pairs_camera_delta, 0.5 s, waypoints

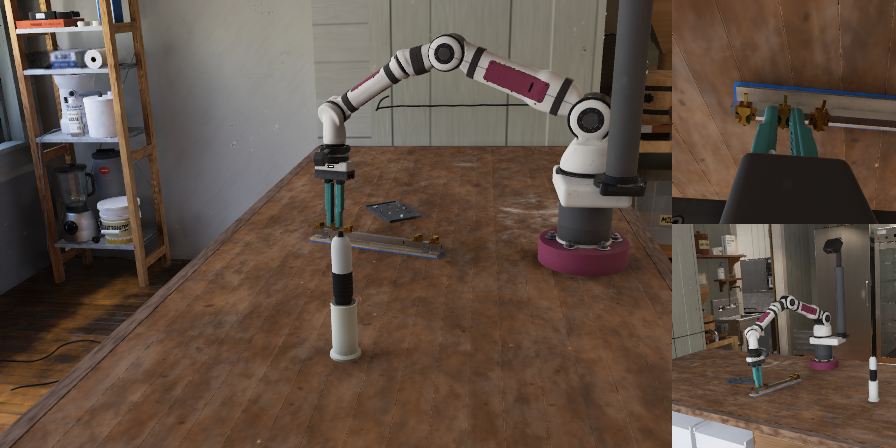R -3 -6 1549, 0 97 23, 88 11 -46, 11. Camera 516, -4 -95 -31

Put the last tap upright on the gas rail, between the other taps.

position x=-1 y=+4 z=+2 rotation rx=-0.1 ry=-1.9 rz=-0.5 grip=-3
